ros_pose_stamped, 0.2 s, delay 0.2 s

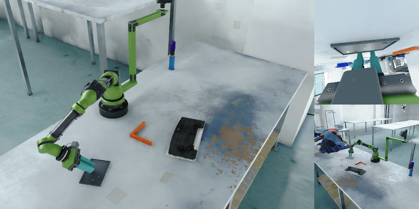R 248 -420 35, 58 51 -64, -65 76 1, 20. Camera 996 -1009 1005, -47 68 -56, 81 58 3
pose: {position: {x: 0.2478, y: -0.4196, z: 0.0347}, orientation: {x: -0.314, y: 0.850, z: 0.153, w: 0.395}}
gripper: {position: 0.0201}

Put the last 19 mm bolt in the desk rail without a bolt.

pose: {position: {x: 0.2478, y: -0.4202, z: 0.0314}, orientation: {x: -0.315, y: 0.850, z: 0.151, w: 0.394}}
gripper: {position: 0.0121}
